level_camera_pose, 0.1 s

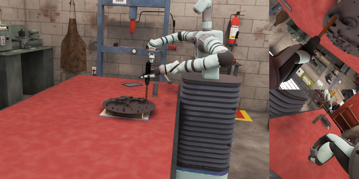R 165 349 2220, 0 100 0, -17 0 -99, 1, tips 15 29 90, 15 50 92, 6 37 62. L 56 299 1488, -86 13 -49, 46 -23 -86, 0, tips 20 -58 97, 17 -61 105, 4 -33 103. Base. Camera 501, 1 25 97, 100 -5 0
R541587805500600500483500401001t500500500i500500500m500500500 L514575622414513451546477414000t500500500i500500500m500500500 B500500500

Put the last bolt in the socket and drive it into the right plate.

Rt500500501i500499499 Lt501485489i500513497m500503498
